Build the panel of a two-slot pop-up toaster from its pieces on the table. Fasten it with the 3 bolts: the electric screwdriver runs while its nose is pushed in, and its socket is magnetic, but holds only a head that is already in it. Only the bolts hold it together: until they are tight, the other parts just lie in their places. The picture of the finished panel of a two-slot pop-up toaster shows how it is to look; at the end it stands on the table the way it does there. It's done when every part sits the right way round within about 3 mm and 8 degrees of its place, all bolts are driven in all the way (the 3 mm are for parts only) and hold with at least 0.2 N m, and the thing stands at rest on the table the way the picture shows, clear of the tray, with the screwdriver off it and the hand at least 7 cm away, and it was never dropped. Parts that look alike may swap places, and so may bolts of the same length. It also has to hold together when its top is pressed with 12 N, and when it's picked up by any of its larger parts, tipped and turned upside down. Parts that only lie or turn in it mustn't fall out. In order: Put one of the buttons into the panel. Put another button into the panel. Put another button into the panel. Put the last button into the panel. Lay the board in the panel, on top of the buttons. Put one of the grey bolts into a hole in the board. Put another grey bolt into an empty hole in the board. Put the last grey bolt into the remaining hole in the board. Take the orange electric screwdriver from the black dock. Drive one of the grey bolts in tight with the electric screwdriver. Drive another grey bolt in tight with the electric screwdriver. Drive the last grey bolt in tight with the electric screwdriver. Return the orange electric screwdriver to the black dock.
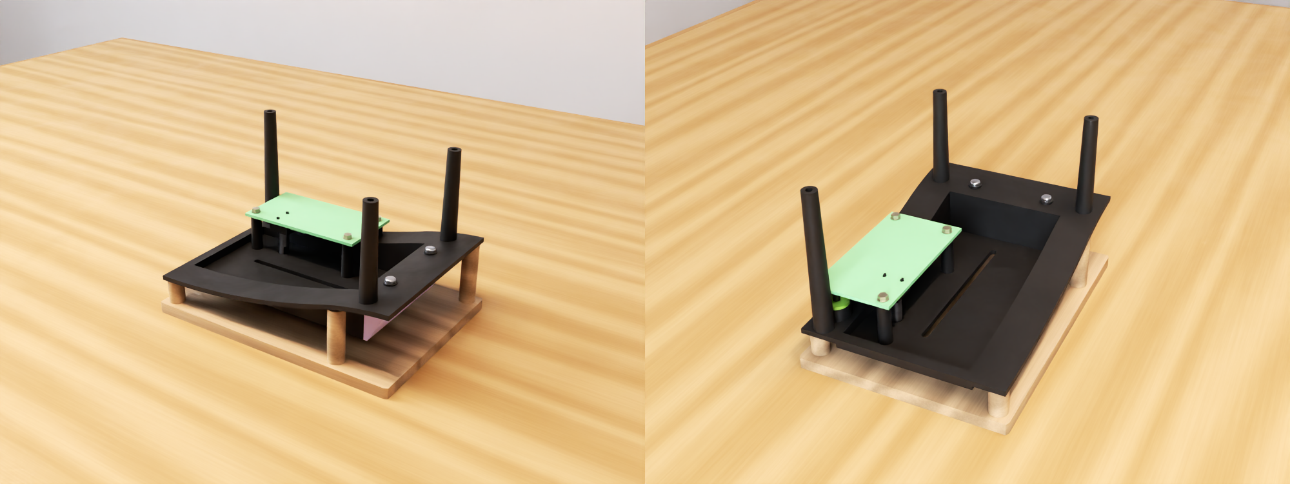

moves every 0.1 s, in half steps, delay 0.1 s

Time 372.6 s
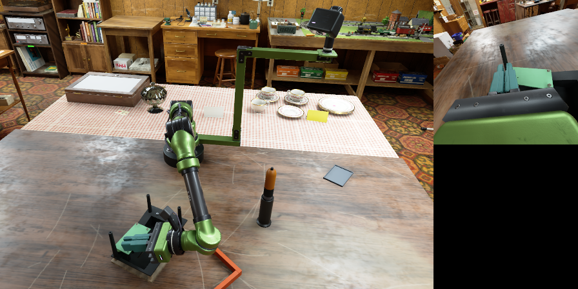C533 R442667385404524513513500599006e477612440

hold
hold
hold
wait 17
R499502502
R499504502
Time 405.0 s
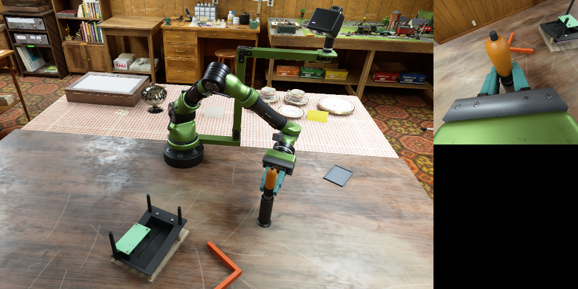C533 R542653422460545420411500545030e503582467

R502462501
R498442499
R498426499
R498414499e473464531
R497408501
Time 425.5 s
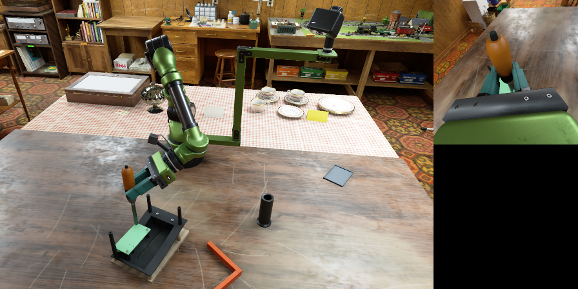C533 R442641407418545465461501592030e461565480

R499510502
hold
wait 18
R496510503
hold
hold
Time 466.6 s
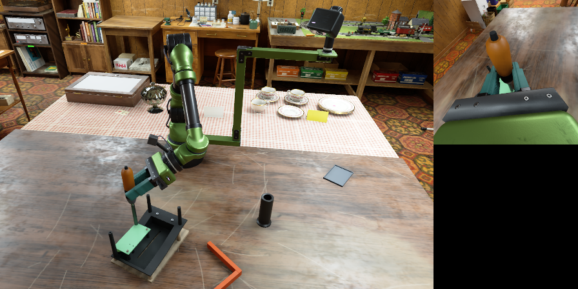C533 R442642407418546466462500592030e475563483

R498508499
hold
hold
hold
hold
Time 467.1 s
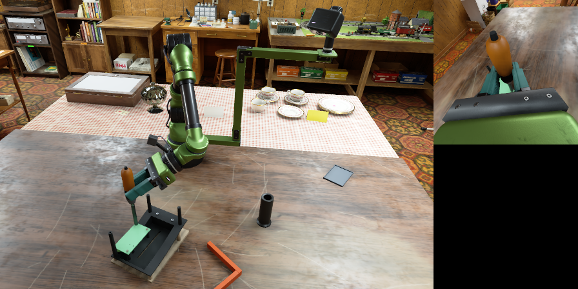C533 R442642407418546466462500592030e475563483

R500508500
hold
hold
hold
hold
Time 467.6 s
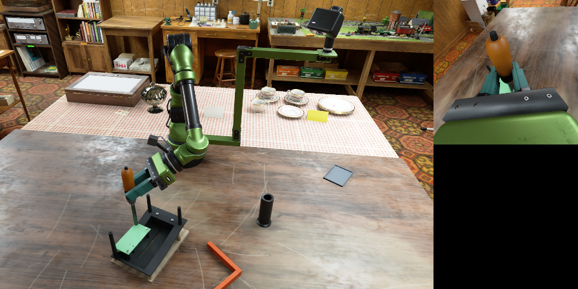C533 R442642407418546466462500592030e475563482

hold
hold
R500508500
hold
hold
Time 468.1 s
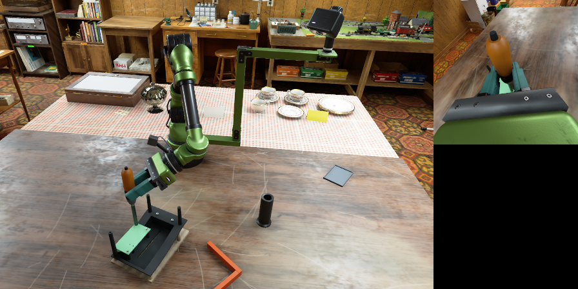C533 R442642407418546466462500592030e475563482

hold
hold
R500508500
hold
hold
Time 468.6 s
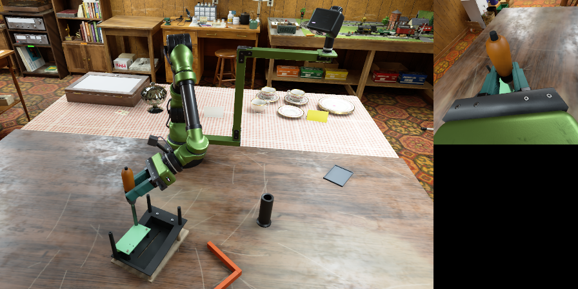C533 R442642407418546466462500592030e475563482

hold
hold
R497508501
hold
hold
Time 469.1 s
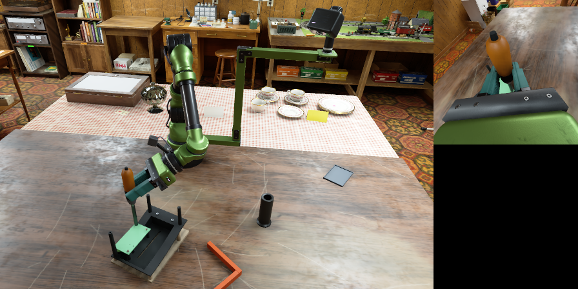C533 R442642407418546466462500592030e475563482

hold
hold
hold
Re537502503
hold
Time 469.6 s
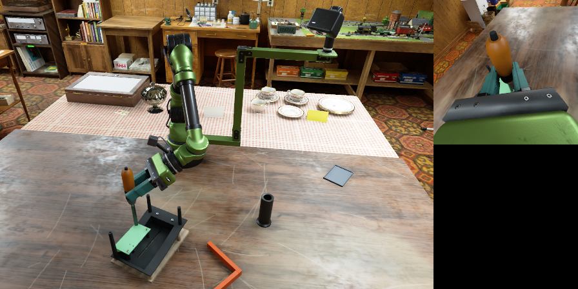C533 R442642407418546466462501592030e475563482

hold
hold
hold
hold
hold
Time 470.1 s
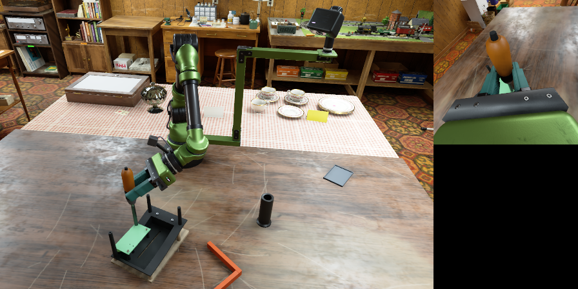C533 R442642407418546466462501592030e479563483

hold
hold
hold
hold
hold
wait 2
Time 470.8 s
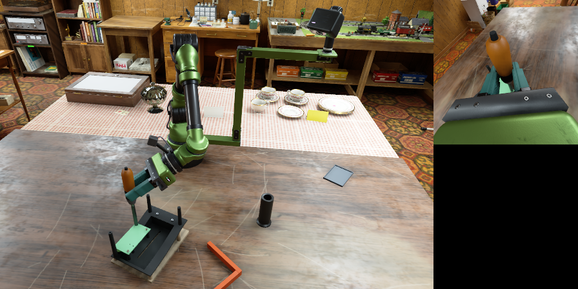C533 R442642407418546466462501592030e479563483

hold
hold
hold
hold
hold
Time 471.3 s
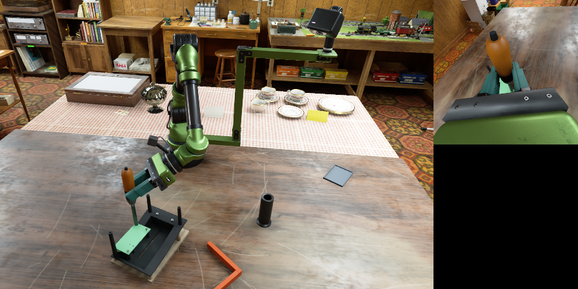C533 R442642407418546466462501592030e479563483

hold
hold
hold
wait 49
R501508503496500500500
R501508507493500501500
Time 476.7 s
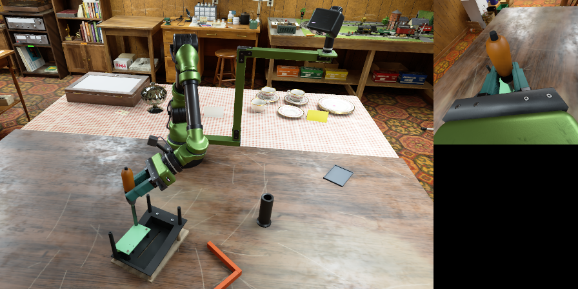C533 R442642407418546466462501592030e479563483

R503508515486500502500
R503508524478500500500
R503508529472500502500
R504508531472500502500
R503510533470500502500
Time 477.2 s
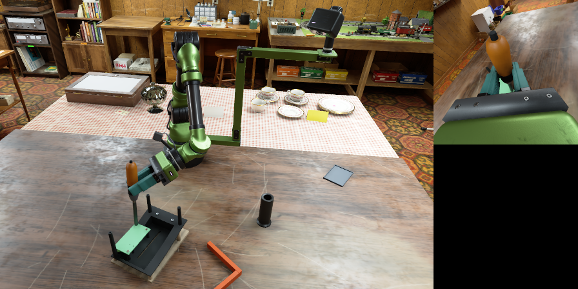C533 R443643413417536458461517591030e480562486

R503510533470500502500
R502504528475500501500
R502498519481500502500
R503486504495500502500
R505470485507500499500
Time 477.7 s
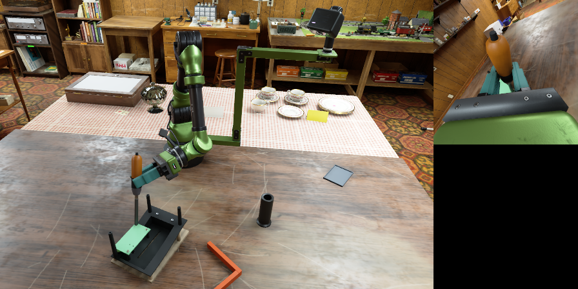C533 R443643420416525451460535585030e482562487

R511466465520498497500
R517474453530498498500
R519478449535500498500
R517480448535500498500
R515486452531498496500
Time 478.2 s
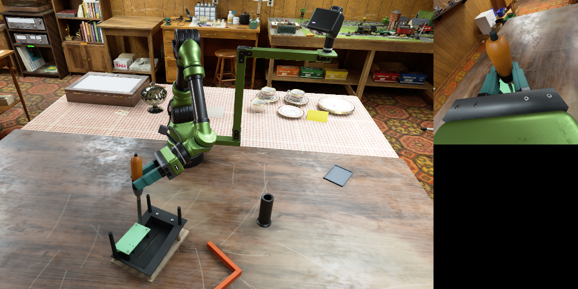C533 R447636410417538459461515591030e480561489

R515496458526500497500
R511506474516500499500
R505512491
R503508499
hold
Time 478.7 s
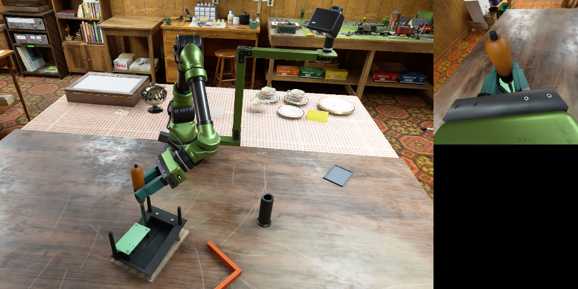C533 R450637402418545465461500592030e482564483

hold
hold
hold
hold
hold
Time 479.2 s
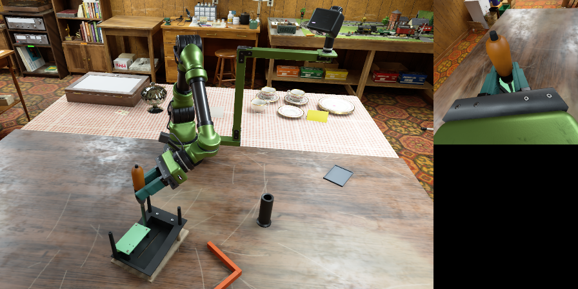C533 R450637402418545465461500592030e482564483

hold
hold
hold
hold
hold
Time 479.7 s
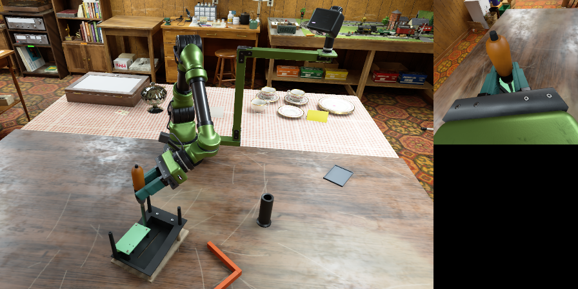C533 R450637402418545465461500592030e482564483

hold
hold
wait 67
R500502500
R498506499
R499510497
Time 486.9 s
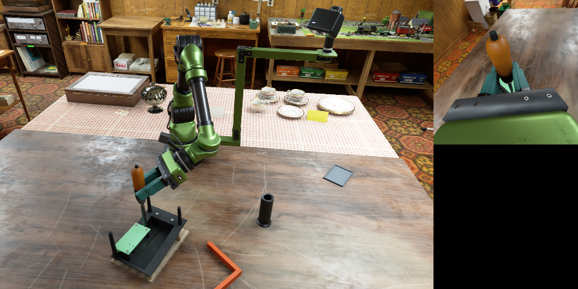C533 R450637402418545465461500592030e482564483

R501510498
R503508499
R502506501
R502504501
R500502500
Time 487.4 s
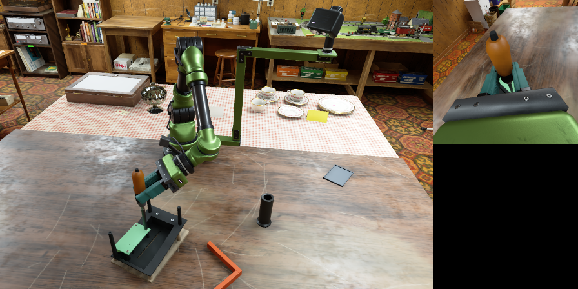C533 R450640402418545465461500592030e482565481

hold
hold
hold
hold
hold
hold
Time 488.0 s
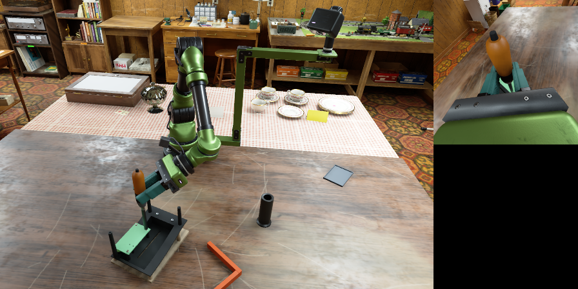C533 R450640402418545465461500592030e482565481

hold
hold
hold
hold
hold
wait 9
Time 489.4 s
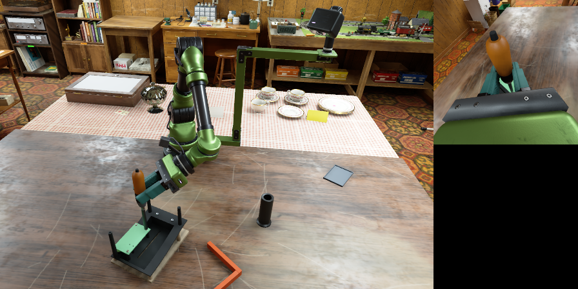C533 R450640402418545465461500592030e482565481

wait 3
R500502500
R500506500
R500508500
R500508500
R498506499
hold
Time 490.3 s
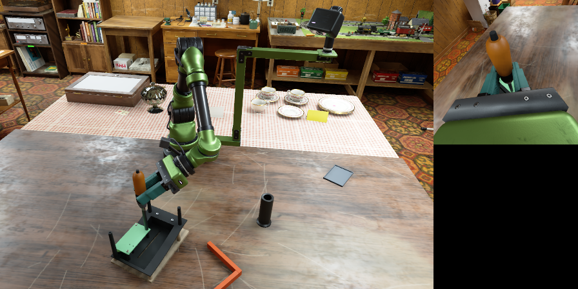C533 R450641402418546465461500592030e483565480

R498506499
hold
R498506499
R498506499
hold
